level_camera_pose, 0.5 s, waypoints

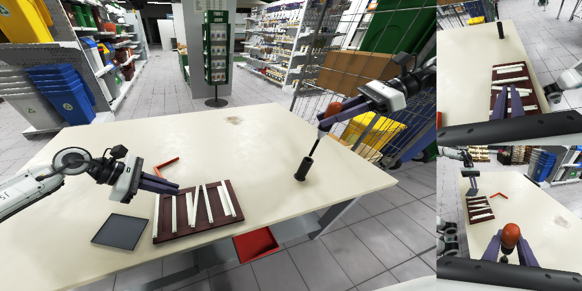R 360 240 452, -74 64 21, 27 -1 96, 35. L -144 408 289, 72 67 18, 25 0 -97, 8. Base. Head -16 38. Camera 538, 0 62 79, 100 0 0
R590560363426564521527499596035 L464602322572567518525500403008 B500500500 E500500

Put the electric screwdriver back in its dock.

R590568363426564521527499596000 L464602322572567518525500403009
